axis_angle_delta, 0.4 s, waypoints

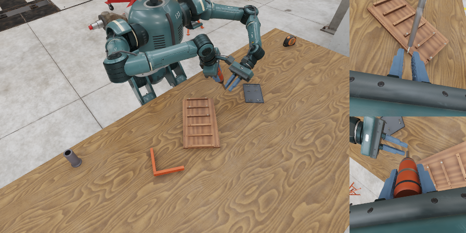R 439 21 253, 0 47 -88, 57 -72 -39, 36. L 438 111 123, 0 -81 -58, -100 0 0, 17. Base. Camera 920 -545 851, -54 36 -76, 62 78 -7

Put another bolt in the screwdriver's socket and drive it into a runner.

right position: -0.1 -0.1 0.1; rotation: -0.02 0.40 -0.92 0.5; gripper: 0.0
left position: 0.1 3.7 0.7; rotation: 0.37 0.72 0.59 10.5
base: 0.0 0.0 0.0
